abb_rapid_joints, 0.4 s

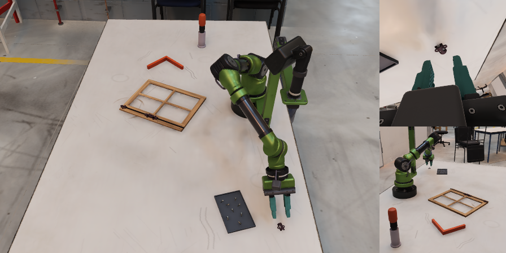R joints -54 59 59 91 -86 40 -139, -44 585 53, -15 51 -85, -99 -3 15, 32. Camera 219 1229 1043, 3 -72 -69, -100 -4 -1
MoveAbsJ [-53.6,59.3,59.2,90.9,-86.4,40.4,-138.7], vmax, fine, tool0;
g_MoveTo 32.3;

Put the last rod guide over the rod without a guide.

MoveAbsJ [-52.4,57.4,56.0,97.3,-100.6,29.1,-133.2], vmax, fine, tool0;
